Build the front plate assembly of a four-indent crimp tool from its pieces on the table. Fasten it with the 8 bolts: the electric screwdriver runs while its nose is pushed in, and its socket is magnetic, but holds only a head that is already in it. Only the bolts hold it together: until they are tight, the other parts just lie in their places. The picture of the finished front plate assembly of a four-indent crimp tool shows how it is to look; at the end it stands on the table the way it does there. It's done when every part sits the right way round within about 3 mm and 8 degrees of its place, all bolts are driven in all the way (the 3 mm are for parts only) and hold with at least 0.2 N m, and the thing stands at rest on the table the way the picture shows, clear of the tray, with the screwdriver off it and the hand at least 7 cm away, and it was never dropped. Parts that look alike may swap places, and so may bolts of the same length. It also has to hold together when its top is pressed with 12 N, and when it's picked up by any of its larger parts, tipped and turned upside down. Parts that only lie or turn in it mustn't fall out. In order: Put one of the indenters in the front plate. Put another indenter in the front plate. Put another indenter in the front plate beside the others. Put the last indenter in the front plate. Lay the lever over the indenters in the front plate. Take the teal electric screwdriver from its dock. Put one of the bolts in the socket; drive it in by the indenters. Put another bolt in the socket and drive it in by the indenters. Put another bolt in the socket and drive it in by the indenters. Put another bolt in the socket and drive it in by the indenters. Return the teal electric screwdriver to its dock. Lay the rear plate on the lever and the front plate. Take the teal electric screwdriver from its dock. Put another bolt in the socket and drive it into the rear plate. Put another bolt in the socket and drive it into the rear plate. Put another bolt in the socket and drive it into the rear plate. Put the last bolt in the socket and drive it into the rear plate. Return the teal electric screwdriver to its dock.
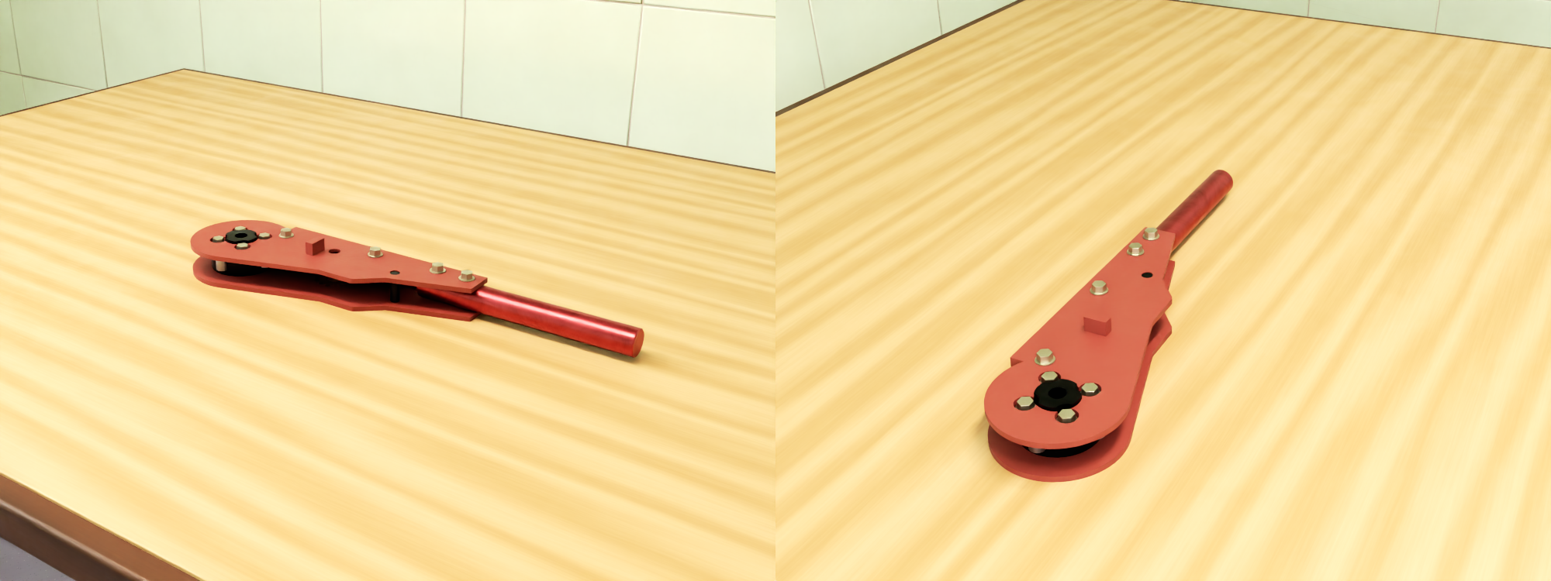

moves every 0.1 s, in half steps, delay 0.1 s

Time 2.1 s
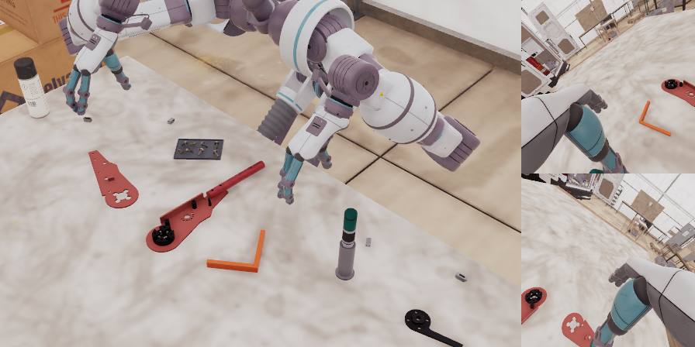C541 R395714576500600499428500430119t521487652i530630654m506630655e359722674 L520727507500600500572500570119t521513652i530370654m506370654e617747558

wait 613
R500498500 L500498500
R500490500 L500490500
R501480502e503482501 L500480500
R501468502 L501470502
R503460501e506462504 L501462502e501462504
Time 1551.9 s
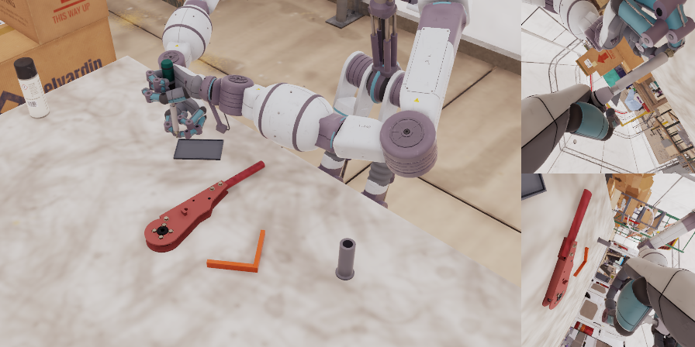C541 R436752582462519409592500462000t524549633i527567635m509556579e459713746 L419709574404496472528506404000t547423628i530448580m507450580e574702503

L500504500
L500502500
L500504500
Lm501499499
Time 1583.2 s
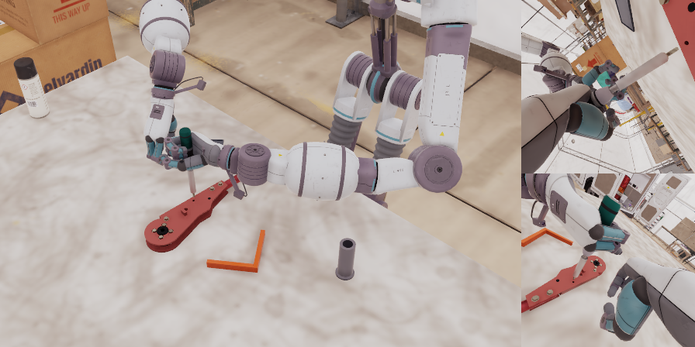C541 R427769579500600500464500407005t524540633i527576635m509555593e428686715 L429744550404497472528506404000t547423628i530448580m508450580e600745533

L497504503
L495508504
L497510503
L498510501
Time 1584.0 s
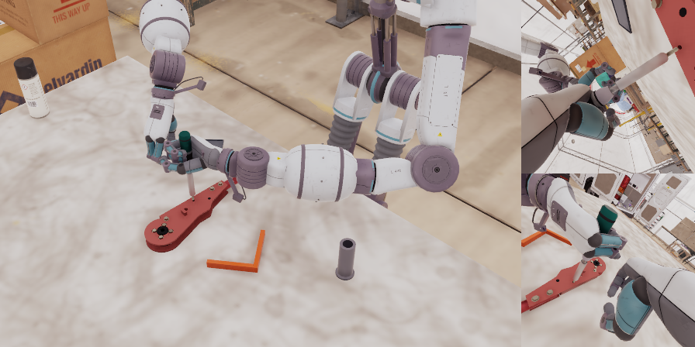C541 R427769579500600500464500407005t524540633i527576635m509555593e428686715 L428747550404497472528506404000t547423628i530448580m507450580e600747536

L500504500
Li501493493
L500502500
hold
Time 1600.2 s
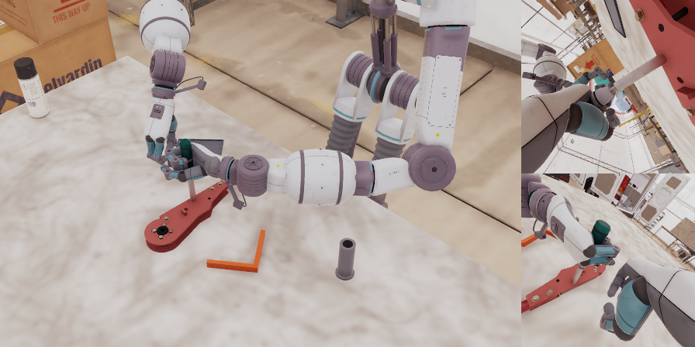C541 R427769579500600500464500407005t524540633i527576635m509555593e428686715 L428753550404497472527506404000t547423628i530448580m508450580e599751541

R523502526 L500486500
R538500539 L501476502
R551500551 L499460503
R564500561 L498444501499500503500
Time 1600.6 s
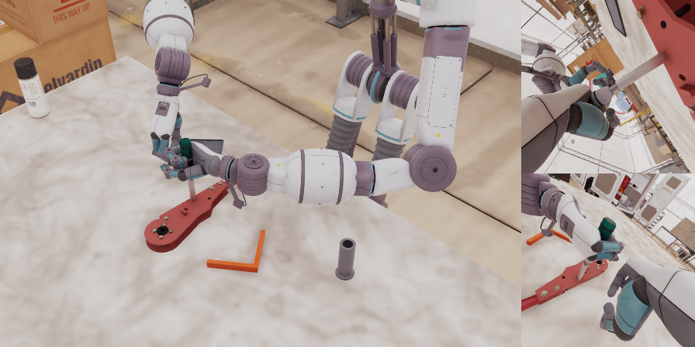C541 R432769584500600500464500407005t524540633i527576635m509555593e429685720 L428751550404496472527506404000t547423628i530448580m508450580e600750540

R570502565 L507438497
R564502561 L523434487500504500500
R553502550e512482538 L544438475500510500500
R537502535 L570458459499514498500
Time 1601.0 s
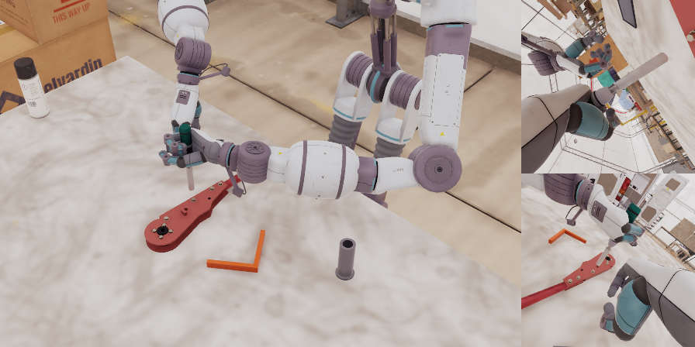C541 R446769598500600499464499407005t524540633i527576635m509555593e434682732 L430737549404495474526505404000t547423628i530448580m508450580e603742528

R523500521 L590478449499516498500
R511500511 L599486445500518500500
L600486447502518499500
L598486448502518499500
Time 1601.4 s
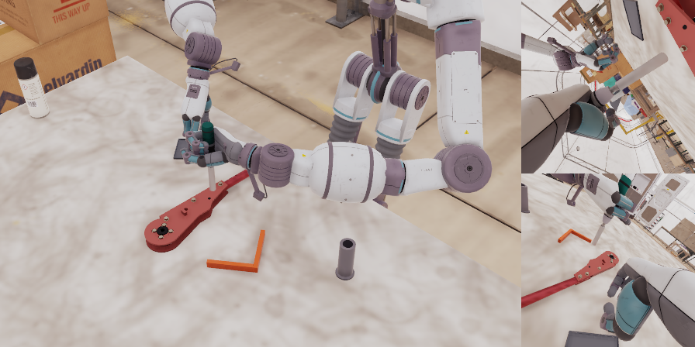C541 R450769602500600499464499407005t524540633i527576635m509555593e434681735 L449732540401495485515505401000t547423628i530448580m508450580e620738523

L597484446500518500500m499499499
L596488444500520500500
L598486442500518500500
L597484440502518499500m500499499
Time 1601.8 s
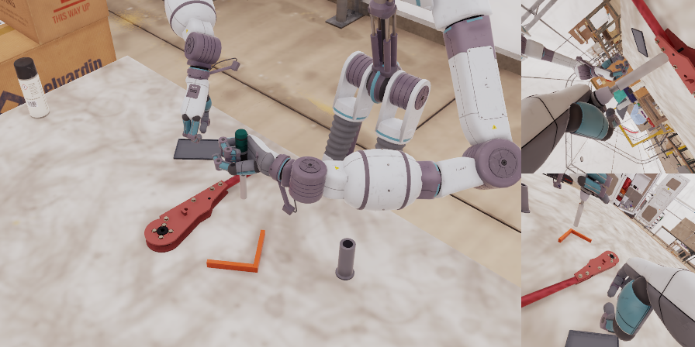C541 R450769602500600499464500407005t524540633i527576635m509555593e434681735 L469729529400496497503505400000t547423628i530448580m507450580e635732520

L596482442502518499500
L596480444500518500500
L596482444500518500500i502493493
L596484444500518500500m501500499
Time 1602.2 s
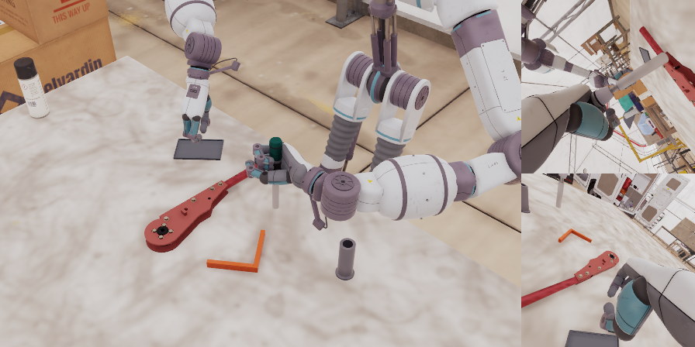C541 R450769602500600499464500407005t524540633i527576635m509555593e434681735 L489725519400496509491506401000t547423628i530448580m507450580e648723517

L596484444502520499500
L598486443502520499500
L598486443500518500500i501493493
L597486446499518498500
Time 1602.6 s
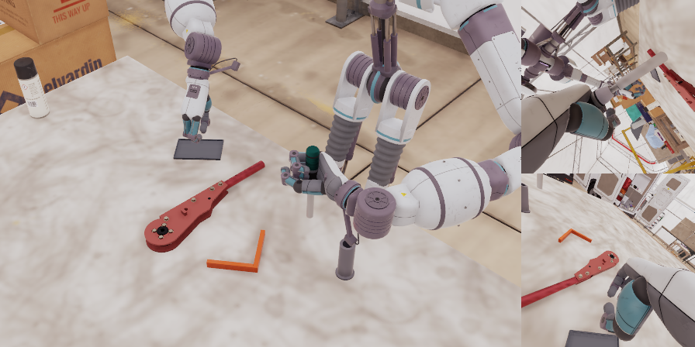C541 R450769602500600500464500407005t524540633i527576635m509555593e434681735 L509722508402496522478507403000t548423628i531448580m508450580e658714515

L589492451499516498500
L569510461500514500500
L544530475500510500500i500493493
L519534488
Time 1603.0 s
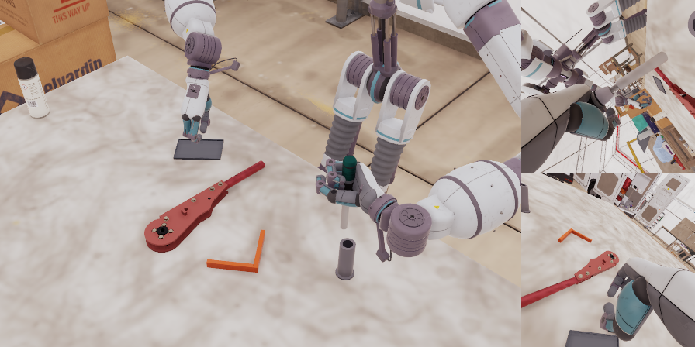C541 R450769602500600500464500407005t524540633i527576635m509555593e434681735 L525722500405496531469506405000t548423628i530448580m508450580e662710514

L503528497m499499498
L498516501
hold
hold
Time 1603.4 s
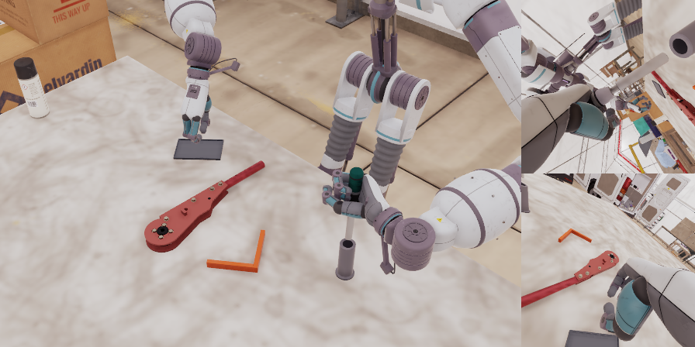C541 R450769602500600500464500407005t524540633i527576635m509555593e434681735 L526727499406495532467506406000t547423628i530448580m507450580e661711514

hold
hold
Lm500499499
hold
hold
Lm501500499
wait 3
Li502493493
hold
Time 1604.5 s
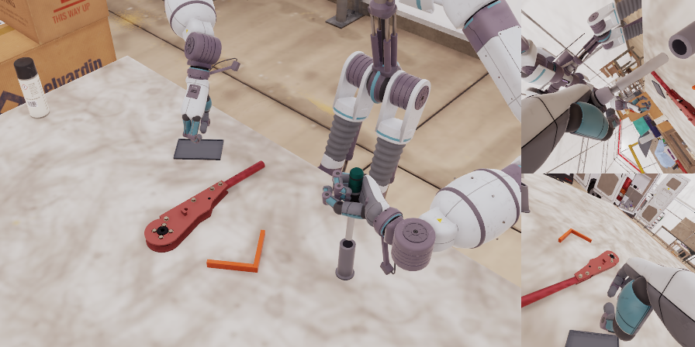C541 R450769602500600500464500407005t524540633i527576635m509555593e434681735 L526727499406496532467506406000t547423628i530448580m508450580e661711514

hold
hold
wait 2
Li500493493m499499499
hold
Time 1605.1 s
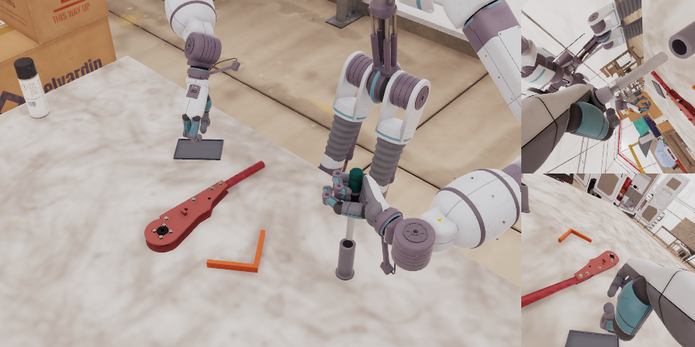C541 R450769602500600500464500407005t524540633i527576635m509555593e434681735 L526727499406496532467506406000t548423628i530448580m508450580e661711514

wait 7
Lm501499499
hold
hold
Lm500500499
Li502493493
hold
hold
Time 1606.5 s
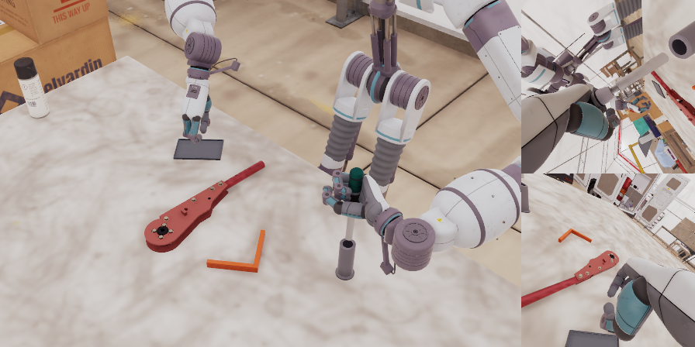C541 R450769602500600500464500407005t524540633i527576635m509555593e434681735 L526727499406496532467506406000t547423628i530448580m508450580e661711514

hold
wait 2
Li500493493
hold
hold
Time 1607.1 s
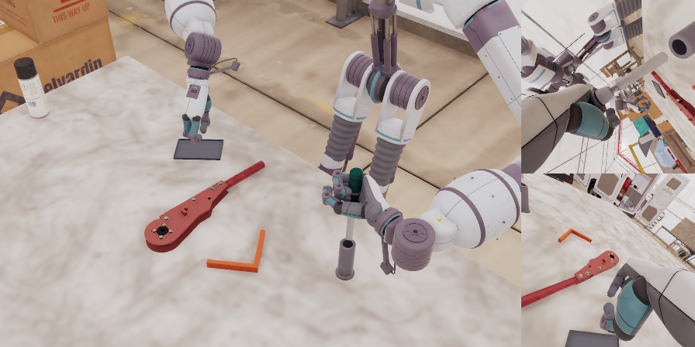C541 R450769602500600500464500407005t524540633i527576635m509555593e434681735 L526727499406496532467506406000t547423628i530448580m508450580e661711514

hold
hold
hold
Lm499499498
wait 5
Lm501499499
hold
Li502493494
hold
hold
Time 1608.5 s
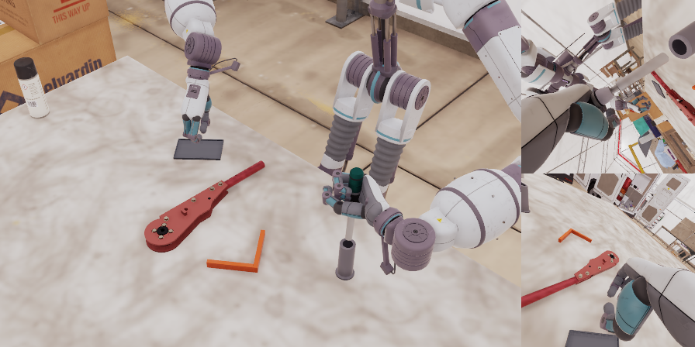C541 R450769602500600500464500407005t524540633i527576635m509555593e434681735 L526727499406496532467506406000t547423628i530448580m508450580e661711514

hold
Lm500500499
hold
hold
Li500493493
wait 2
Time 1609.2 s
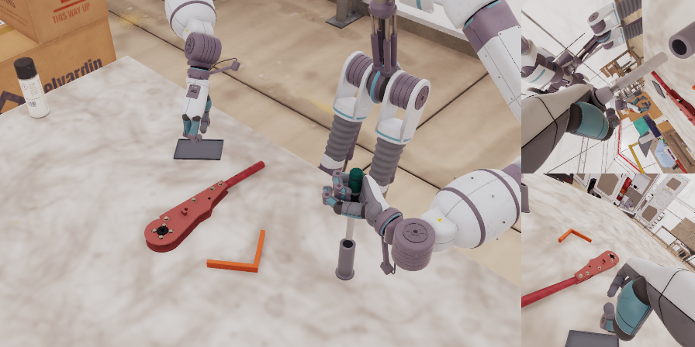C541 R450769602500600500464500407005t524540633i527576635m509555593e434681735 L526727499406496532467506406000t547423628i530448580m508450580e661711514

hold
Lm499499499
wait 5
Lm501499499
hold
hold
hold
Lm500500498
Li502493493
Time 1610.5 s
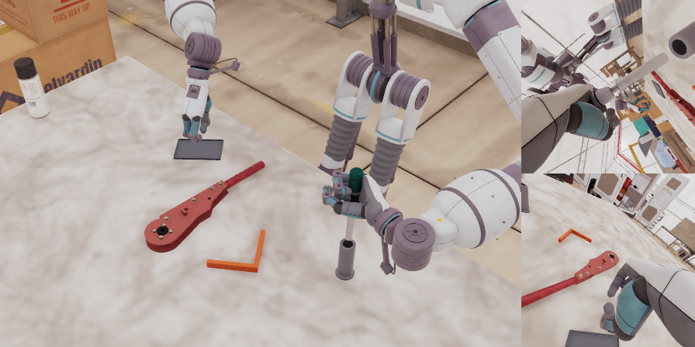C541 R450769602500600500464500407005t524540633i527576635m509555593e434681735 L526727499406496532467506406000t547423628i530448580m508450580e661711514

hold
hold
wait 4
Li500493493
Lm500499499
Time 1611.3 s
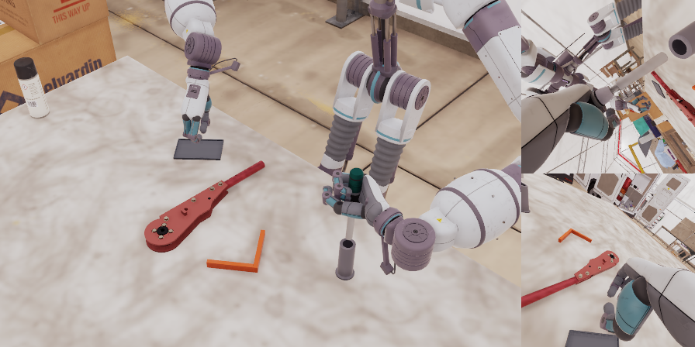C541 R450769602500600500464500407005t524540633i527576635m509555593e434681735 L526727499406496532467506406000t548423628i530448580m508450580e661711514

hold
hold
hold
Lm499499499
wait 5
Lm501499499
hold
Li502493493
hold
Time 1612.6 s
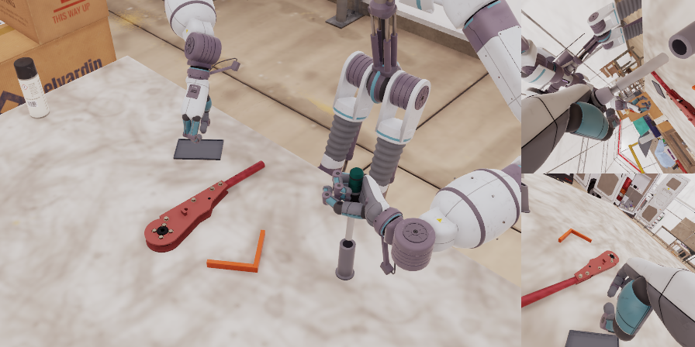C541 R450769602500600500464500407005t524540633i527576635m509555593e434681735 L526727499406496532467506406000t547423628i530448580m508450580e661711514

hold
Li501493493
hold
Lm500500499
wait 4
Li500493493
Lm499499499
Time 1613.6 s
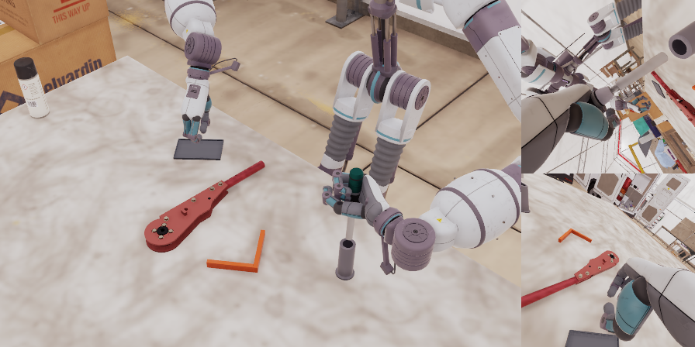C541 R450769602500600500464500407005t524540633i527576635m509555593e434681735 L526727499406496532467506406000t547423628i530448580m508450580e661711514

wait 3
Li501493493
hold
hold
Lm501499498
hold
hold
Lm500500499
Li502493493
hold
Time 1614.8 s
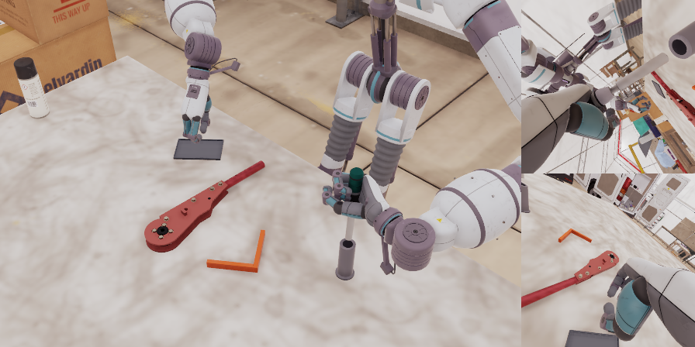C541 R450769602500600500464500407005t524540633i527576635m509555593e434681735 L526727499406496532467506406000t547423628i530448580m508450580e661711514

hold
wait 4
Li500493493
hold
hold
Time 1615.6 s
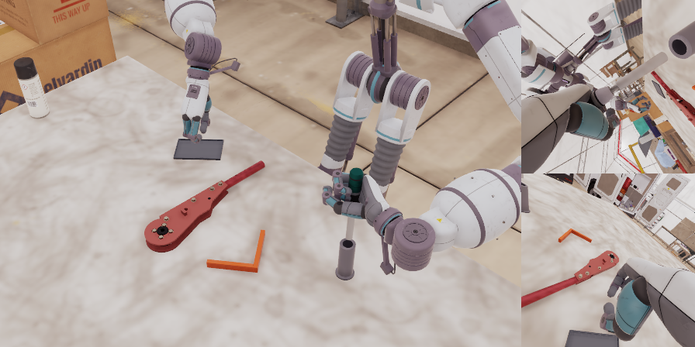C541 R450769602500600500464500407005t524540633i527576635m509555593e434681735 L526727499406496532467506406000t547423628i530448580m508450580e661711514

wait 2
Lm500499498
hold
Li501493493
Lm500499499
L501500502
L499506503
L498514505499500496500
L496520506
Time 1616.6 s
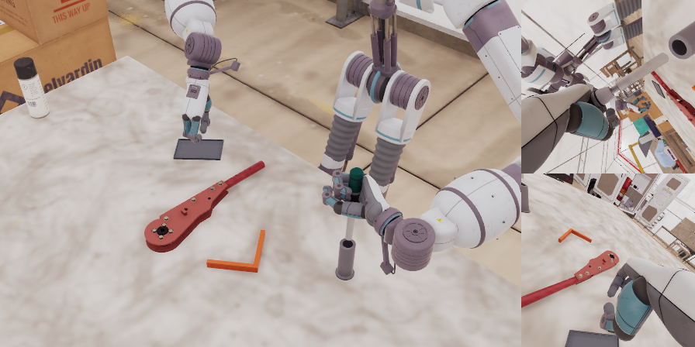C541 R450769602500600500464500407005t524540633i527576635m509555593e434681735 L526728499406496532467506406000t547423628i530448580m508450580e661712515

L498522505
L500522504
L499522503
L500524500
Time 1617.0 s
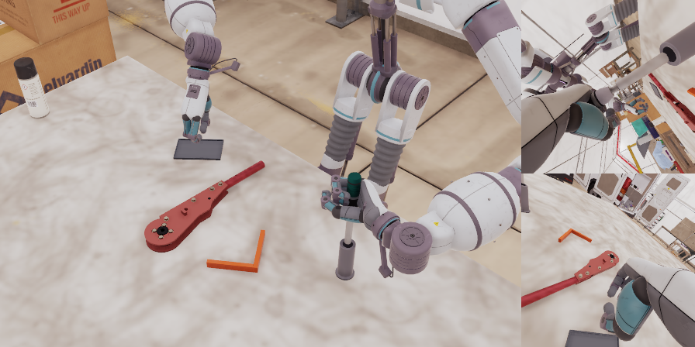C541 R450769602500600500464500407005t524540633i527576635m509555593e434681735 L526733500405497532467506406000t547423628i530448580m508450580e660714515

L500532500
L500546500
L501560502
L501568502
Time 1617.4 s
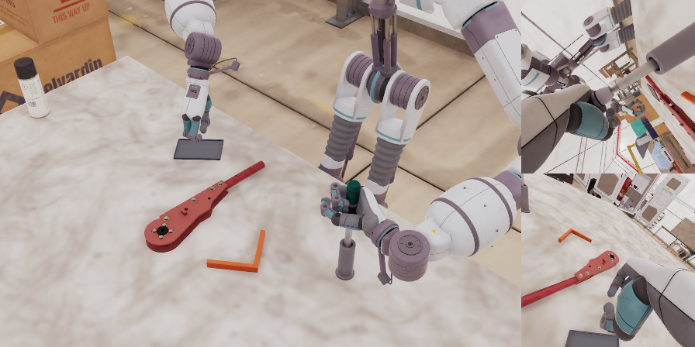C541 R450769602500600500464500407005t524540633i527576635m509555593e434681735 L526741500406496533467506406000t547423628i530448580m508450580e657717517

L500566500i502493493
L498554501499500496500
L498538501
L499520503i501493493
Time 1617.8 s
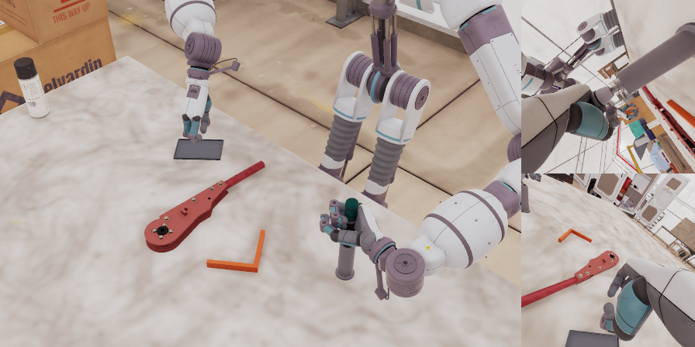C541 R450769602500600500464500407005t524540633i527576635m509555593e434681735 L526753500406497533467506406000t548423628i530448580m508450580e654722519

hold
hold
hold
hold
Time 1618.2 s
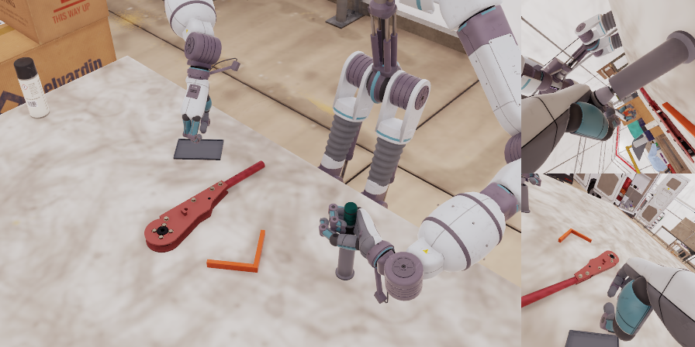C541 R450769602500600500464500407005t524540633i527576635m509555593e434681735 L526755501405497533467506406000t548423628i530448580m508450580e654722519

hold
L500502500
L499506498i500493493
L499508498
L500510500
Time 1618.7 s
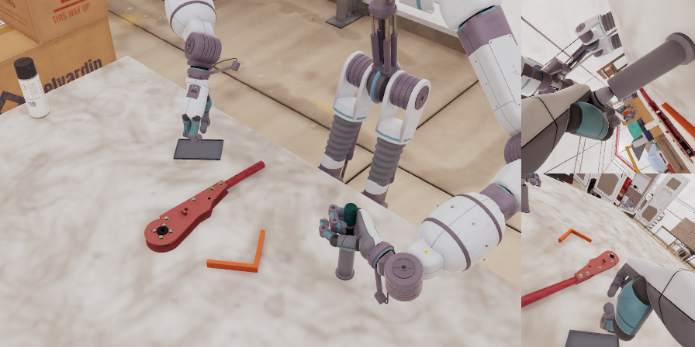C541 R450769602500600500464500407005t524540633i527576635m509555593e434681735 L526756501406497533467506406000t547423628i530448580m508450580e653723519

L500510500m499500499
L500510500
L499508498i501493493
L499508498
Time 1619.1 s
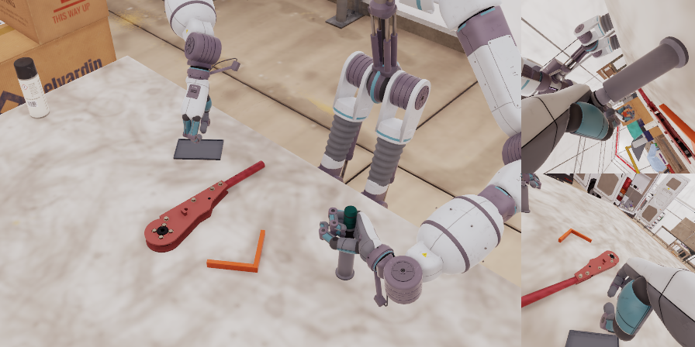C541 R450769602500600500464500407005t524540633i527576635m509555593e434681735 L526758500406497533467506406000t547423628i530448580m507450580e653723519

L500508500
L500508500m501499499
L499508503
L500498500
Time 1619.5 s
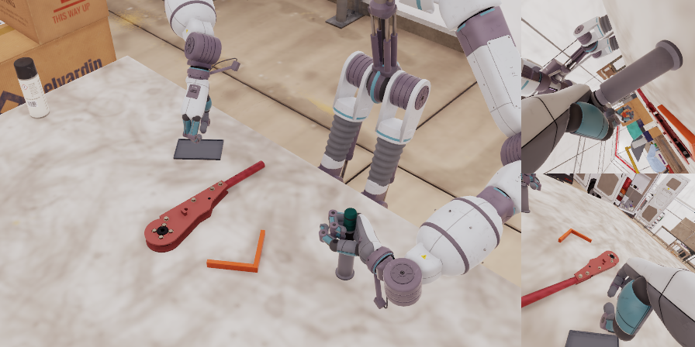C541 R450769602500600500464500407005t524540633i527576635m509555593e434681735 L526759500406498533467506406000t547423628i530448580m507450580e652724519

L500498500
Li502493493
hold
hold
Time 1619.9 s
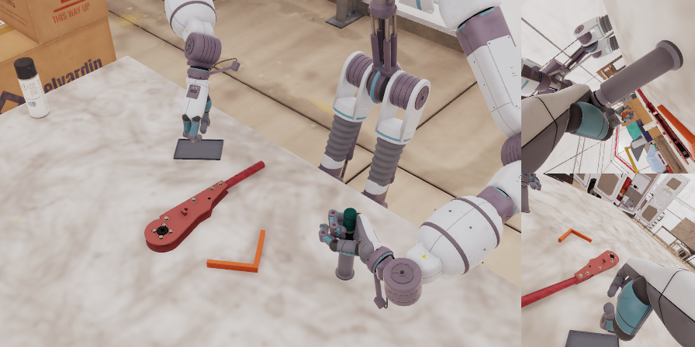C541 R450769602500600500464500407005t524540633i527576635m509555593e434681735 L526759500406498533467506406000t547423628i530448580m508450580e652724519

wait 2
L501500502501500502500t499497498i500499500m500500499
Lt498502503i499504509m500501503
Lt497518516i499504539m500502520
Lt489548527i501474568m499476558
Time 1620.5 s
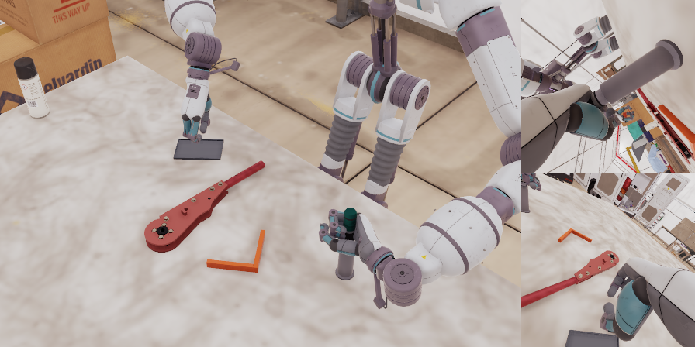C541 R450769602500600500464500407005t524540633i527576635m509555593e434681734 L526759500406497533467506406000t547425631i530451584m508451583e652724520

Lt481574521i504435568m498440568
Lt477565508i502422539m498427550
Lt486540498i499453506m499442517
L497500499500500500500t491520495i498477495
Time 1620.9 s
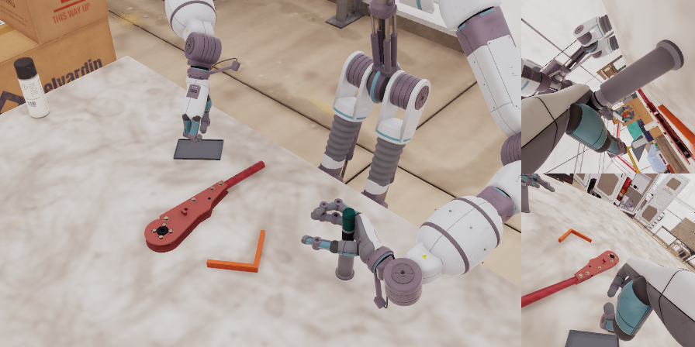C541 R450769602500600500464500407005t524540633i527576635m509555593e434681735 L526759500406497533467506406076t531494657i532394659m506400654e652724520

Li499489496m500487498
Lm500494499
hold
L502500499
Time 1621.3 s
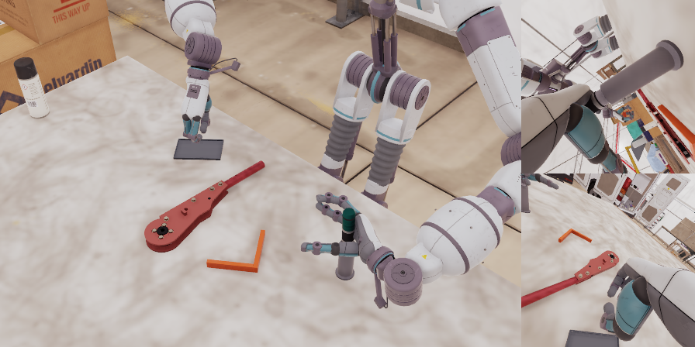C541 R450769602500600500464500407005t524540633i527576635m509555593e434681735 L526759500406497533467506406119t522513652i530375655m506370654e652724519

L511500496
L527500492
L544502486
L559502480
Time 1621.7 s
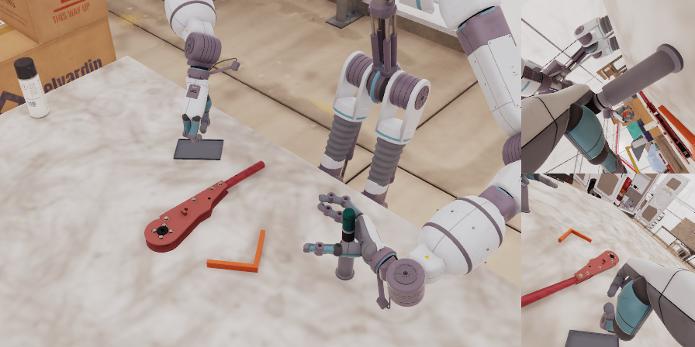C541 R450769602500600500464500407005t524540633i527576635m509555593e434681735 L528759500406497533467506406119t522513652i530376655m506370654e653723520

L570504476
L574502474
L576500473
L572500475
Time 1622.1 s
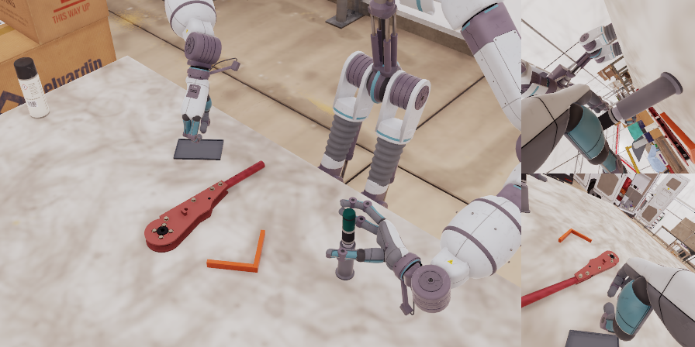C541 R450769602500600500464500407005t524540633i527576635m509555593e434681735 L544760494406497533467506406119t522513652i530376655m506370654e663717520

L566502477
L555502481
L539500485
L524502491
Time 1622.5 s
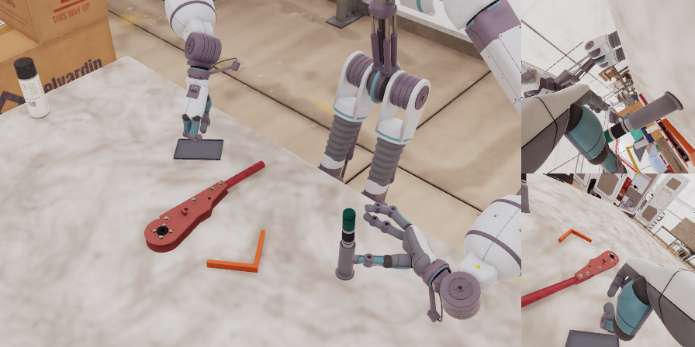C541 R450769602500600500464500407005t524540633i527576635m509555593e434681735 L556760490406497533467506406119t522513652i530376655m506370654e667713520

hold
hold
L500500500
hold
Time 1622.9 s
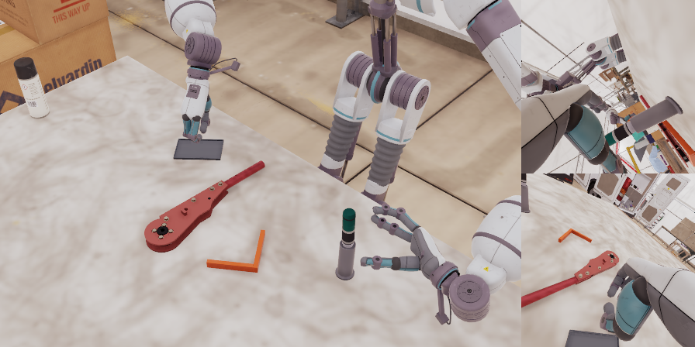C541 R450769602500600500464500407005t524540633i527576635m509555593e434681735 L559760489406497533467506406119t522513652i530376655m506370654e668713520

hold
hold
hold
hold
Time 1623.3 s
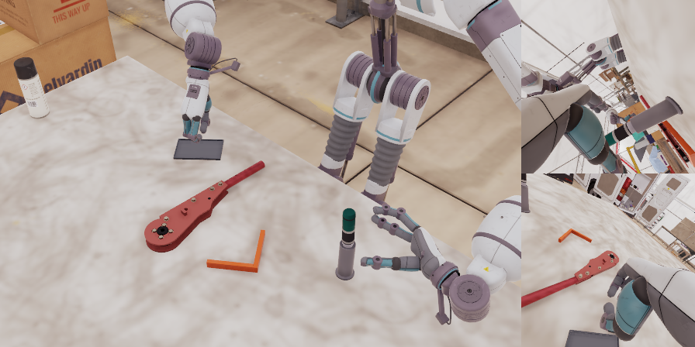C541 R450769602500600500464500407005t524540633i527576635m509555593e434681735 L559760489406497533467506406119t522513652i530376655m506370654e668713520

hold
hold
hold
hold
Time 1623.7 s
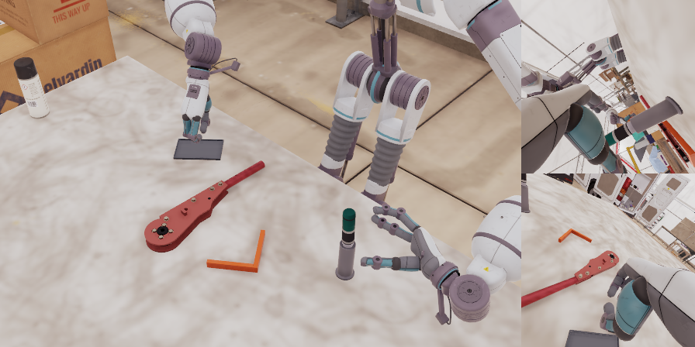C541 R450769602500600500464500407005t524540633i527576635m509555593e434681735 L559760489406497533467506406119t522513652i530376655m506370654e668713520

done
